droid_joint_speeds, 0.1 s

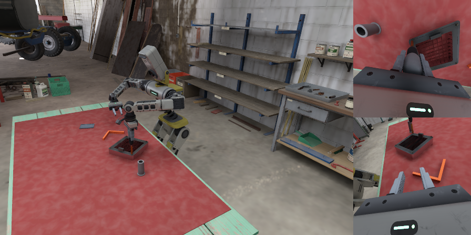R joints 4 83 -23 124 -40 42 -80, 345 -175 139, 18 90 -40, 98 -19 0, 40. L joints 116 53 -116 94 -75 84 32, 469 290 170, 0 0 -100, -10 -100 0, 34. Torso joints 333. Base. Camera 1048 1488 894, -57 -72 -40, -79 61 3

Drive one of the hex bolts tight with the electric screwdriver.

[0.01, -0.01, -0.01, -0.01, -0.02, 0.01, 0.02, 0.63, -0.02, -0.02, 0.00, -0.02, 0.00, -0.02, 0.00, 0.78, 0.000, 0.000, 0.000, 0.00]
